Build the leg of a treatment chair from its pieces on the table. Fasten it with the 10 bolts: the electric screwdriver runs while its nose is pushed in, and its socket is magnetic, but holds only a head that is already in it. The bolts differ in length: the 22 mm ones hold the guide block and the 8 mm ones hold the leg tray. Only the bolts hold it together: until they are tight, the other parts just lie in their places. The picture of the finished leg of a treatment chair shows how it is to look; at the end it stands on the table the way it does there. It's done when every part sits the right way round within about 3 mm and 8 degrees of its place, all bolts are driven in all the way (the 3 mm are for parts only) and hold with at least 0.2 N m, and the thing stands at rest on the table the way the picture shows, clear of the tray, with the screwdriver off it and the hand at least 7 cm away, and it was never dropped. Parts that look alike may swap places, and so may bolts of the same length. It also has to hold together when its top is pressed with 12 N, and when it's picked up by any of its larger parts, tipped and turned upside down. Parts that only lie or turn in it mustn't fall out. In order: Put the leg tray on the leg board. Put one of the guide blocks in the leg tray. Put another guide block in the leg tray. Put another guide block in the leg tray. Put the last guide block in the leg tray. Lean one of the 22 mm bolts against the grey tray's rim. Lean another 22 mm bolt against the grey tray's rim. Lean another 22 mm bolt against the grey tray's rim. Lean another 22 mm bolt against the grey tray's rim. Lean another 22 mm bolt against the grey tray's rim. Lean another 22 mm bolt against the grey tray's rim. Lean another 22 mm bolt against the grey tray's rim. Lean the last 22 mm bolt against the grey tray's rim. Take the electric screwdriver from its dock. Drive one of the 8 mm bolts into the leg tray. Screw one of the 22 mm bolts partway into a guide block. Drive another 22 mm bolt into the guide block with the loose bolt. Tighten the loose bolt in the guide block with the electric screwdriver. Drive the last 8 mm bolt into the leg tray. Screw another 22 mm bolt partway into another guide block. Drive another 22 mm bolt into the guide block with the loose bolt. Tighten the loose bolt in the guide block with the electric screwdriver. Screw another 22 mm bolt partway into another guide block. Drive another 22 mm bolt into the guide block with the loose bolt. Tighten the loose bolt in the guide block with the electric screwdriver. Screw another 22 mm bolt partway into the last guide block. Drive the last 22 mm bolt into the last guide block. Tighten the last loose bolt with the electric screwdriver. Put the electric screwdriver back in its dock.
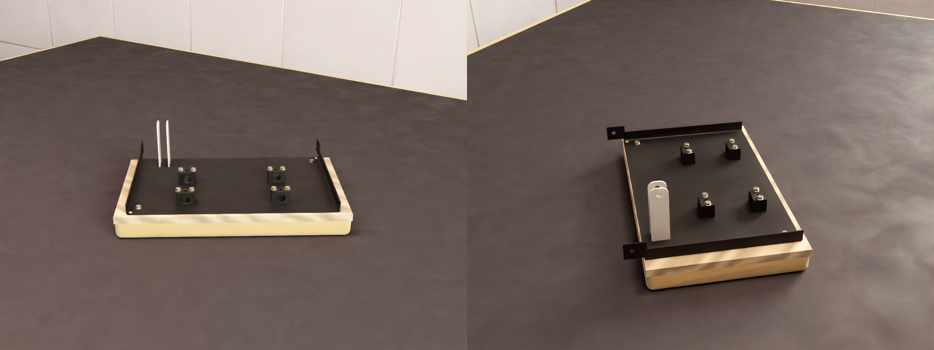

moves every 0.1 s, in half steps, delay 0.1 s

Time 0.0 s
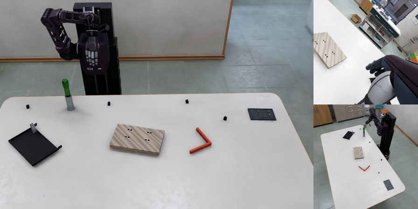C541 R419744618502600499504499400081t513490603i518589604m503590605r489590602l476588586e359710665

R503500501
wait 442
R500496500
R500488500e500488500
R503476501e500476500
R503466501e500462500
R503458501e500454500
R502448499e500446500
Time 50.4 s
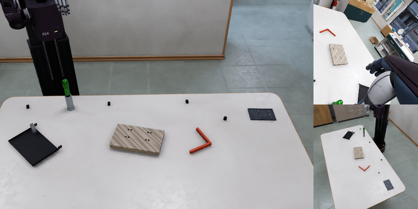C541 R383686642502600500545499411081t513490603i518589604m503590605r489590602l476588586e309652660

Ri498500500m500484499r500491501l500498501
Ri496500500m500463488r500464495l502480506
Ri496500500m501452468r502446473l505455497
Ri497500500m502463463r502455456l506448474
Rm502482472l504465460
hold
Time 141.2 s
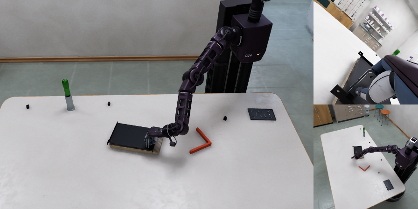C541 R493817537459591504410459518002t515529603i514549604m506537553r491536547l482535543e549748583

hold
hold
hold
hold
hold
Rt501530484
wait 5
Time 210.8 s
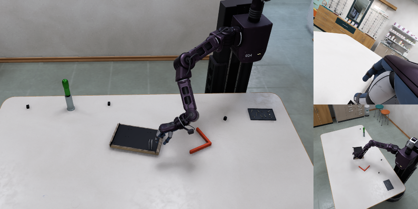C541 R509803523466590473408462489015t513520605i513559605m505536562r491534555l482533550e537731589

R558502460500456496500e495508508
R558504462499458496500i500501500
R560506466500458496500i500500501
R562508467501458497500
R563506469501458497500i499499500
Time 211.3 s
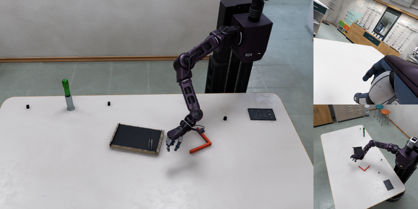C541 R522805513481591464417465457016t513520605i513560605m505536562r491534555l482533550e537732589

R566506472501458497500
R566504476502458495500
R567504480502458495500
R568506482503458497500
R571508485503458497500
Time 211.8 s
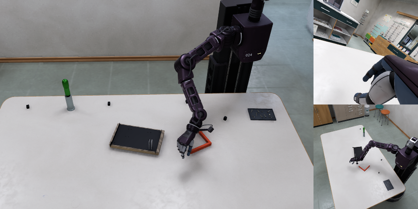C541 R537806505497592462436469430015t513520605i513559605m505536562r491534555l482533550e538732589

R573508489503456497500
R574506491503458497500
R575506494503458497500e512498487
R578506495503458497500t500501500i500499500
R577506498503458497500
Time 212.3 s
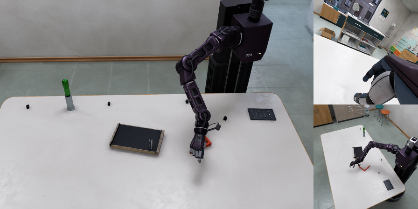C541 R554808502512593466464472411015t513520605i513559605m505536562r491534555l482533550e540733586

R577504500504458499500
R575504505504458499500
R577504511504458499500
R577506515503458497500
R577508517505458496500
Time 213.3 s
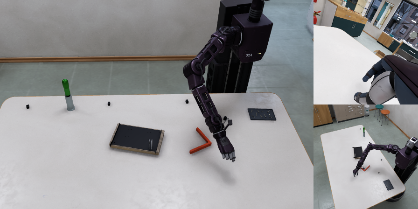C541 R591812505532594489530479407014t513520605i513558605m505536562r491534555l482533550e549733579

R567508540504458499500
R564508544504458499500
R563508546504458500500
R560508550506458500500e523506487
R559508552504458500500
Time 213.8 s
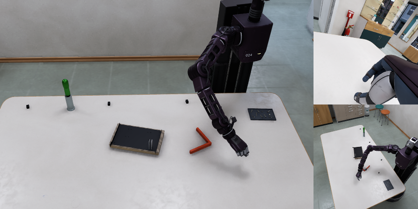C541 R607815514534594503560481423014t513520605i513558605m505536562r491534555l482533550e555734575

R553510554504458500500
R550508558505456502500i500499500
R546508562505456502500
R543506565505458502500
R535506568507460502500t500501500
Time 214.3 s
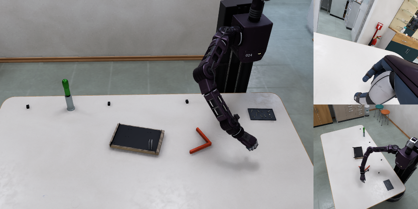C541 R620817527529594519584485448014t513520605i513558605m505536562r491534555l482533550e560734572

R531506567508458503500
R524506568508458503500e519502493
R520506567507458506500
R514506570507460506500e510508498
R509504567507460506500
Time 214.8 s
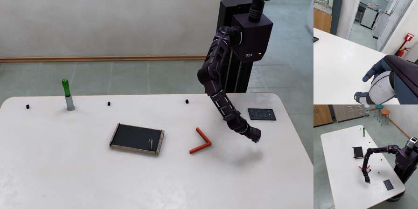C541 R628819543517593532597489480013t513521605i513558605m505536562r491534555l482533550e565734569

R503504568509458507500e508510499
R497502563509458507500
R492502563512460508500
R487500561512460508500e510508498
R483502560513460510500
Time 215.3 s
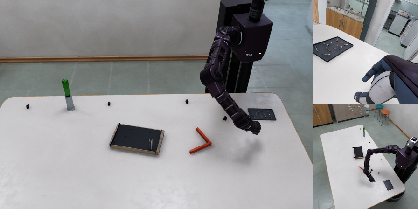C541 R628820559499591541599495513013t513521605i513558605m505536562r491534555l482533550e568735568

R475500557513460510500e506510500
R474498553513460510500e508510499
R472498550513462512500
R466496545516464513500
R462496541516464513500
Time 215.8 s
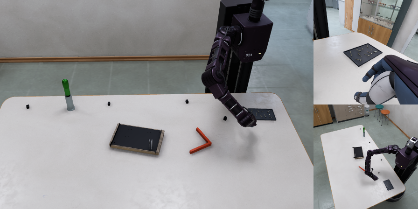C541 R622820572477585547590499544013t513521605i513558605m505536562r491534555l482533550e570737568

R459494533516464513500
R458496531518462512500
R459496527518464512500
R460496524516468513500e528502494
R470508516513476510500
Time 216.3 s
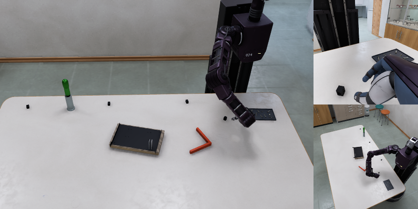C541 R612819581454575548572500570013t513521605i513558605m505536562r491534555l482533550e575738567

R483520511507484508500
R494520507
R499508503501498502500
hold
hold
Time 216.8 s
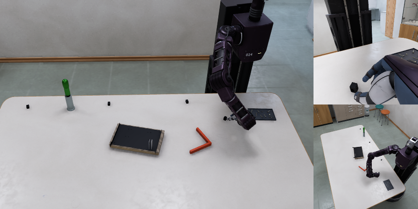C541 R607822583445569546563499578013t513521605i513558605m505536562r491534555l482533550e580741566

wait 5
R500502504
R499512515
R498524527
R495530532
R493528531500502500500
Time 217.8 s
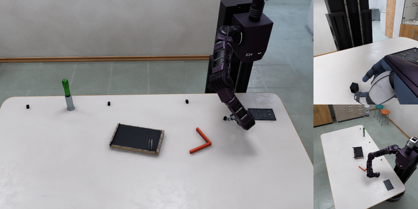C541 R606824585445569546563499578013t513521605i513558605m505536562r491534555l482533550e579742567

R490524525
R489520517
R493512509
R498506505
R501500502
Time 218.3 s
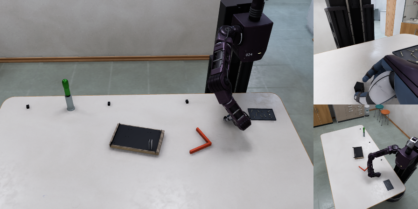C541 R604830590445569547564499577013t513521605i513558605m505536562r491534555l482533550e578746568

Rt500503500i500496500
Rt500505499i500496499
Rt500507499i501494499m500500498r500500498l500500498
Rt500507499i501494499m500500497
Rt500504499i500497499r500500498
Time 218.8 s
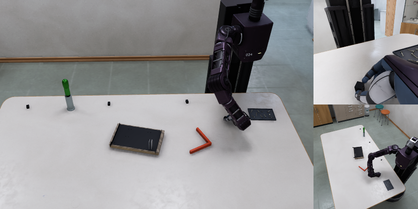C541 R604830590445569547564499577007t513525604i513554605m505536562r491534555l482533550e578746568

Rt500503499i500497499m501500497r500500498l501500498
Rt500503499i500496499r500500498
Rm500500498r500500498l500500498
Rm500500498r500501498
Rt500504499m500501498l500501499
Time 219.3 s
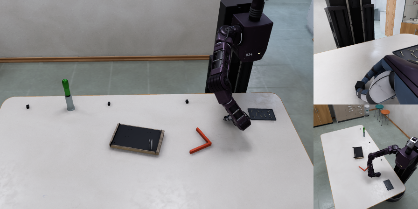C541 R604830590445569547564499577003t513528604i513551604m506536557r491534552l483533547e578746568

Rl500501499
Rr500501499
hold
hold
R501492502
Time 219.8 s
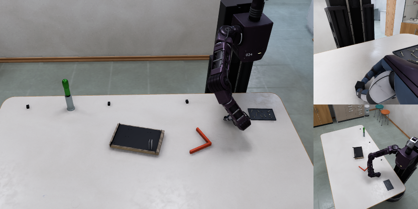C541 R604830590445569547564499577003t513528604i513551604m506537556r492535550l482534545e578746568

R501484502
R501478502
R501478502
R501476502
R501472502
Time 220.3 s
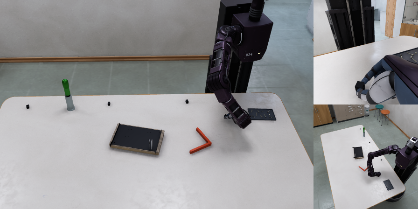C541 R604826590445570547564499577003t513528604i513551604m506537556r492536550l482534545e577743568

R501472502t501504499
R501474502
R501482504
hold
hold
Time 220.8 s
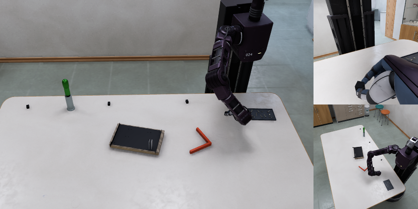C541 R604821591445569547564499577003t513528604i513551604m506537556r492536550l482534545e574739567

hold
Rt500504499
hold
B500498500
B498493500
B497485500
B495478500
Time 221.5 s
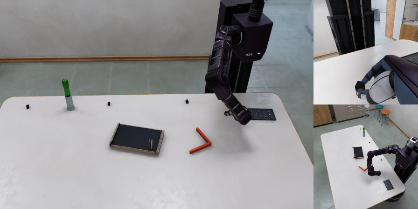C541 R603821591445569547564499577003t513528604i513551605m506537556r492536550l482534545e573739567

R496500501 B494471500
B493465500
B492458500
B491453500
B490448500
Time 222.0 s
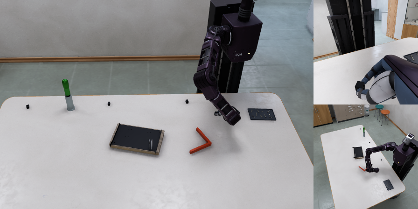C541 R587821590445569547564499577003t513528604i513551605m506537556r492536550l482534545e557739566

B489444500
B488440500
B487436500
B486434500
B486433500
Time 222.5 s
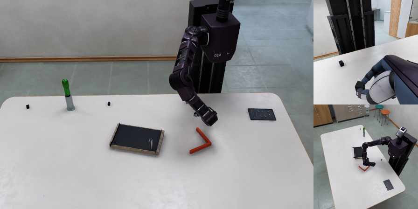C541 R557821588445569547564499577003t513528604i513551605m506537556r492536550l482534545e527739565

B487433500
B487432500
B486433500
B486435500
B487437500
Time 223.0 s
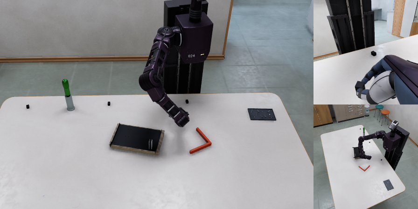C541 R521821587445569547564498577003t513528604i513551605m506537556r492536550l482534545e491739564

B488441500
B489444500
B490448501
B491453500
B492459500
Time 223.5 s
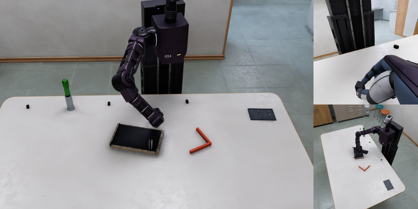C541 R490821586445569547564499577003t513528604i513551605m506537556r492536550l482534545e460739562

B493466500
B494472500
B496478500
B497485500
hold
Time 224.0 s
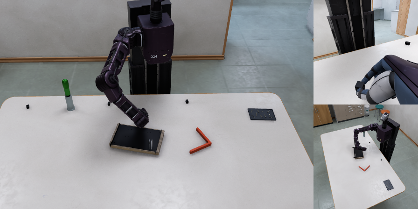C541 R472821585445569547564499577003t513528604i513551605m506537556r492536550l482534545e443739561

hold
hold
hold
hold
hold
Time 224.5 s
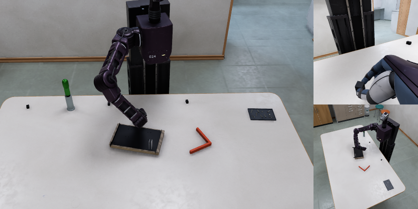C541 R471821585445569547564499577003t513528604i513551605m506537556r492536550l482534545e441739561

hold
hold
hold
hold
hold
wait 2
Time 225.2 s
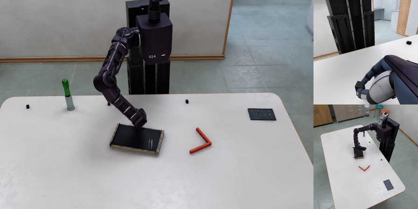C541 R471821585445569547564499577003t513528604i513551605m506537556r492536550l482534545e441739562

hold
R503490501
R502470499499500498500
R504458494497498493500
R508466486491494482500
R511482479487492471500
R513490472482492466500
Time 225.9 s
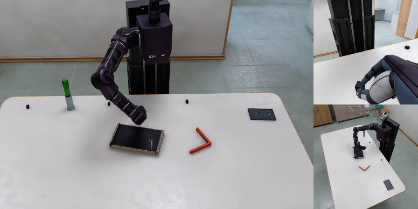C541 R472815583448573544562497578003t513528604i513551605m506537556r492536550l482534545e438734562

R512494470482492466500
R514494471482492466500
R513496473484490465500
R513494473484490465500
R513496472482490464500
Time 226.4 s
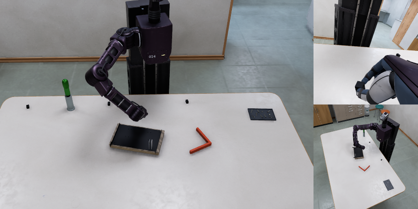C541 R476813575469591529555492583003t513528604i513551605m506537556r492536550l482534545e431731564

R513496472482492464500
R511498472482492464500
R510498470482490464500
R510498470482490466500
R512498470482490466500
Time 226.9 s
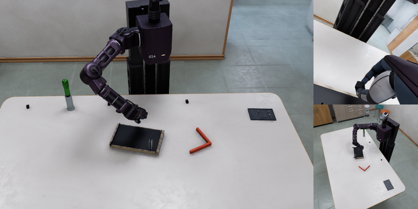C541 R480812567497599514545489589003t513528604i513551605m506537556r492536550l482534545e424731567

R514498469484492463500
R512498470484492463500
R510498470482492464500
R512500470482490466500
R512500470482490466500
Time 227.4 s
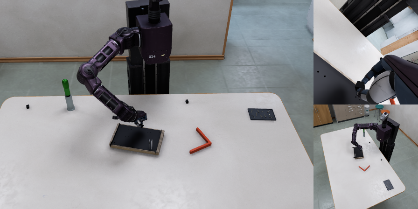C541 R484811559526597500535490593003t513528604i513551605m506537556r492536550l482534545e419734571

R512500470482490466500
R510500470482492464500
R510500470482492464500
R512502470482492466500
R513504472483492468500
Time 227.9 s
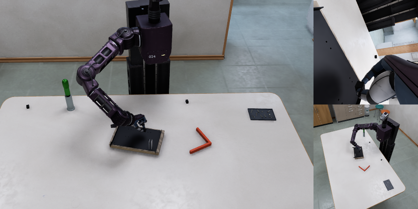C541 R487809551553584490525495597003t513528604i513551605m506537556r492536550l482534545e417739574

R510512477487494473500
R505524485492496484500
R502530495495498493500
R503520501
R501508502500500500500
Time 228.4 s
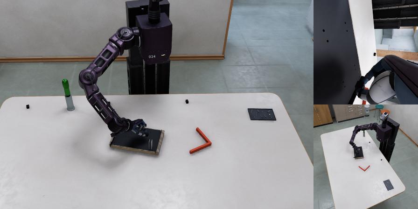C541 R489812546568572486520500598003t513528604i513551605m506537556r492536550l482534545e419746574

hold
hold
Rt500503499
hold
hold
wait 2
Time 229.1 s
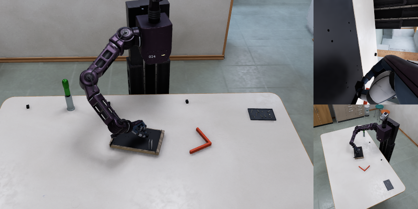C541 R489814546568572486520500598003t513528604i513551604m506537556r492536550l482534545e419746574

hold
R503504501500498500500
R504512500502496499500
R506520500504494499500
R506524498506494500500
R506522498504494500500
R504516500
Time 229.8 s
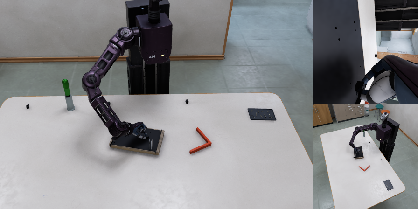C541 R490817546569572490517498599003t513528604i513551604m506537556r492536550l482534545e423749573

R503510501
R501506502
hold
hold
hold
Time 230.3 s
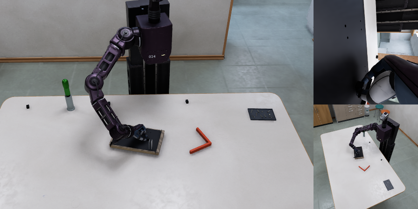C541 R490820546569572492515497599003t512528604i513551604m506537556r492536550l482534545e425751572

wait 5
Rt500502500i500498500
Rt500501500i500499500
Rt500498500i500502500
Rt500497500i500503500
Ri500503500
Rt500497500m500500501r500500501
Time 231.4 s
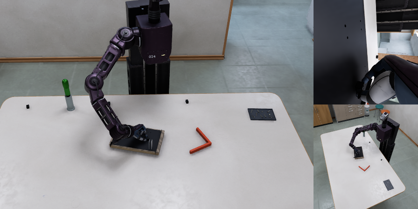C541 R490820546569572492515497599007t512526604i513553605m506537556r492536550l482534545e425751572

Rt501497500i500502500m500500502l500500501
Rt501497500i500502500r500500502l500500503
R503492501
R501478502m500500502r500500502
R501466502t500499500i500501500l500500501
R501462502r500500502l500500501
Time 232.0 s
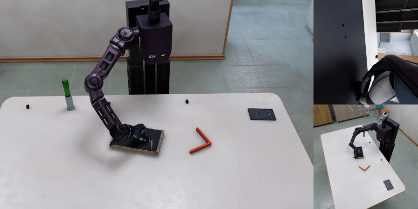C541 R490818546569572492515497599012t513522604i513556605m506537558r492535552l482534548e424750572

R503468501m499500502
R501482502
Rr500498502l500499501
Rt500499501m500500502
R503498501l500499501
hold
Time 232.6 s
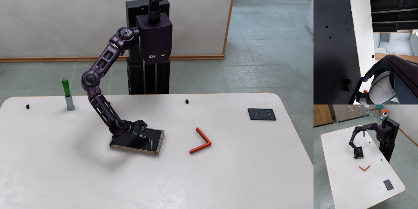C541 R490812546569572492515497599014t513521605i513557605m505537561r492534555l482533550e422747573

Rm500500501
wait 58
R497486508e492486501
R491470514i499501501
R475470535499498498500
R456488562499496498500t500499499
